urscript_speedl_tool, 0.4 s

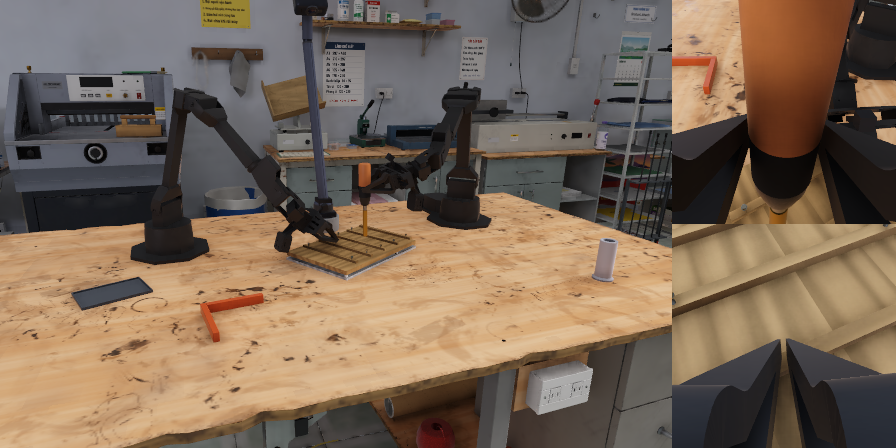R -3 427 1257, 66 67 34, 46 0 -89, 3. L 74 270 1191, -90 34 -28, -30 0 96, 30. Camera 1230, 0 29 96, 100 -1 0

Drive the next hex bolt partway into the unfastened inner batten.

speedl(in_tool([0.000, 0.000, 0.000, 0.00, 0.00, 0.00]), a=5) # right
rq_move(245) # right
speedl(in_tool([0.000, 0.000, 0.000, 0.00, 0.00, 0.00]), a=5) # left
rq_move(178) # left
